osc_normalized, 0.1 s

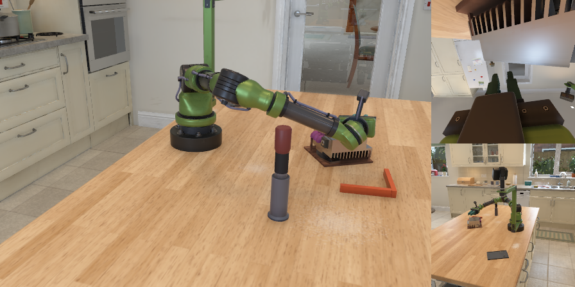R 497 25 124, 10 99 -11, -99 9 -8, 19. Camera 464 -1164 485, -30 88 -36, 95 32 0

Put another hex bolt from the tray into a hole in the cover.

[-0.067, 0.080, 0.019, -0.065, -0.081, 0.111, 0.76]
